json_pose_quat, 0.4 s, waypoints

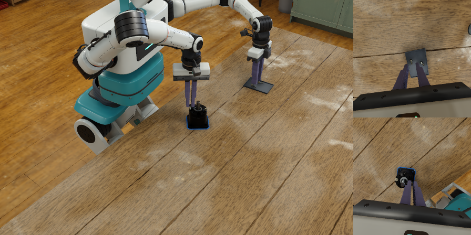R 332 -39 98, 0 0 -100, -86 -52 0, 8. L 476 310 46, 4 0 -100, 11 99 0, 26. Base. Camera 850 -1059 982, -38 67 -64, 87 49 0
{"right": {"position": [0.332, -0.039, 0.098], "rotation": [0.001, 0.871, -0.491, 0.001], "gripper": 0.008}, "left": {"position": [0.476, 0.310, 0.046], "rotation": [0.019, 0.055, 0.998, 0.000], "gripper": 0.026}, "base": [0.000, 0.000, 0.000]}

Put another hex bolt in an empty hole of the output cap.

{"right": {"position": [0.334, -0.039, 0.095], "gripper": 0.000}}
